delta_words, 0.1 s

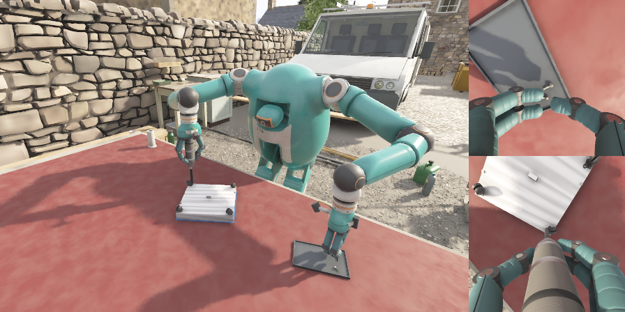R -164 402 827, -2 100 -1, -87 -2 -50, 24, tips 0 -21 145, 12 21 146, -12 20 146. L 302 525 492, 5 100 -5, 70 0 72, 8, tips 0 13 129, 12 -12 131, -12 -12 131. Base. Camera 1312, 1 43 90, 100 -2 0

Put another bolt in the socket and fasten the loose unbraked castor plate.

R down 4 away 1 tipaway 0 close 15t500521491i500481493m500486495 L right 0 close 1t500499500i500500500m500501500
